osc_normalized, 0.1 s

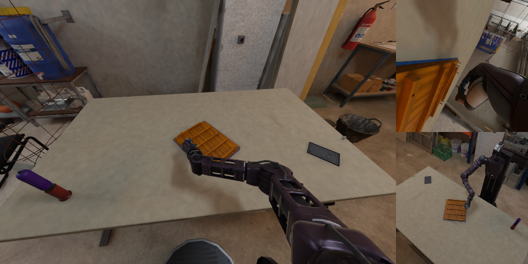R 595 -24 71, 81 -43 -40, 44 89 -6, 0, tips 15 34 90, 16 45 91, 6 37 56, -8 35 50, -18 34 45. Base. Head -5 45. Camera 132 -9 632, 70 -6 -71, -9 -100 0

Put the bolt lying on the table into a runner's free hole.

[0.004, 0.001, -0.008, -0.003, -0.012, -0.012, 1.00, 0.000, 0.000, 0.000, 0.000, 0.000, 0.000, 0.000, 0.000, 0.000, 0.000, 0.000, 0.000, 0.000, 0.000, 0.000, 0.000, 0.000, 0.000, 0.000, 0.000]
